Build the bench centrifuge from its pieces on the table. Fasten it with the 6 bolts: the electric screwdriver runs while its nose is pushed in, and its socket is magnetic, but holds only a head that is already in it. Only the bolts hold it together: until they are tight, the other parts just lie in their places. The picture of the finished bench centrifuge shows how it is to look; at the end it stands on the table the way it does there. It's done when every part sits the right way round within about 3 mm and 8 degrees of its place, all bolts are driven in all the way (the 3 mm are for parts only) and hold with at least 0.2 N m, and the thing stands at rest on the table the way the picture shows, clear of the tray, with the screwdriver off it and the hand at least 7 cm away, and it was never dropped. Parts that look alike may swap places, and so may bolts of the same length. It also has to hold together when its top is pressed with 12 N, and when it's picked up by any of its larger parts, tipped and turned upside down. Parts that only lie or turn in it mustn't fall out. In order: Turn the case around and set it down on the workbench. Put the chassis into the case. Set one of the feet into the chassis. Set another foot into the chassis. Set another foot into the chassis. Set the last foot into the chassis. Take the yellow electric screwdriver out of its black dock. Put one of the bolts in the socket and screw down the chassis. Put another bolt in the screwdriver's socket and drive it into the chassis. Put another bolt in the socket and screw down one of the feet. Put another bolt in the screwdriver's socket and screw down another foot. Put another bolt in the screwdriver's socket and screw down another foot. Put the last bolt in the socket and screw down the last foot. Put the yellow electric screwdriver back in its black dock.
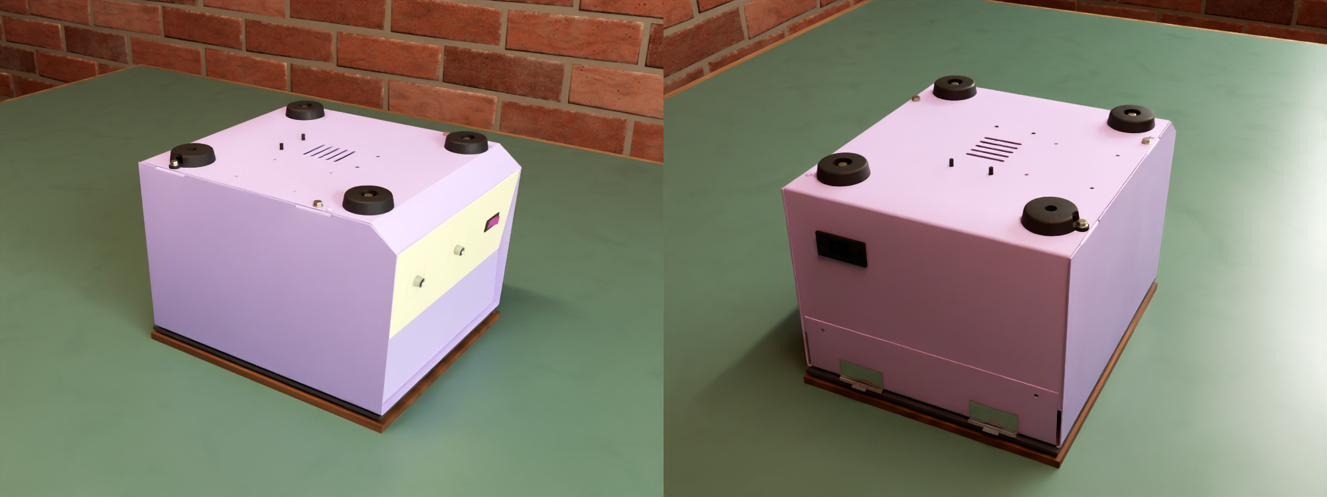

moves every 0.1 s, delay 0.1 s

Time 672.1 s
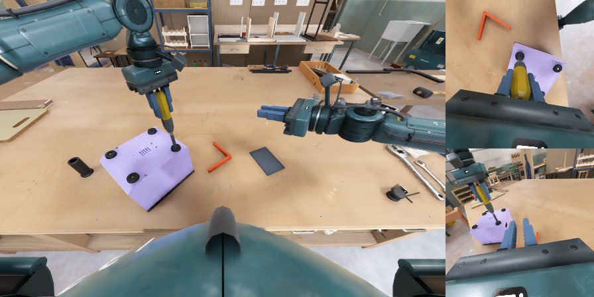C546 R526561343418521554555501584015e628534267 L458562344500600500445500416029e400522297 E500546

L499500498
L501500498
L502500499
L503499501
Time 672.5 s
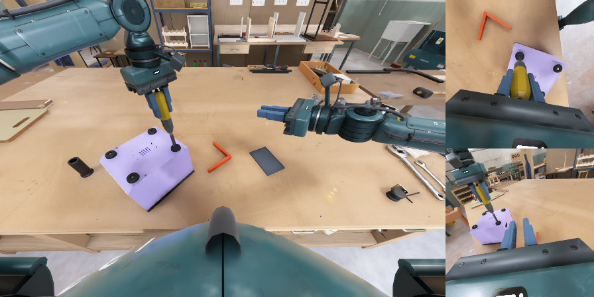C546 R525561343418521554555501584015e628534267 L457563343500600501445501416029e399522296 E500546

L501499501
L499500501
L498501500
L499502500
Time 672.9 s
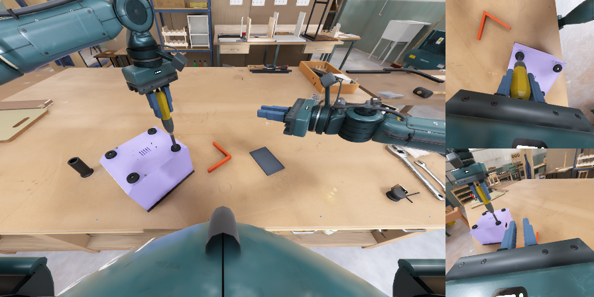C546 R525561343418521554555501584015e628534267 L458563344500600500445500416029e400522297 E500546

L499504500
L499505500
L500505500
L501504500
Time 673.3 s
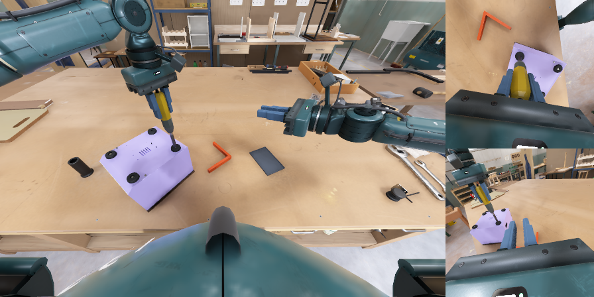C546 R525561343418521554555501584015e628534267 L457563344500600501445501416029e399522297 E500546

L501504501
L500504501
hold
L499504500
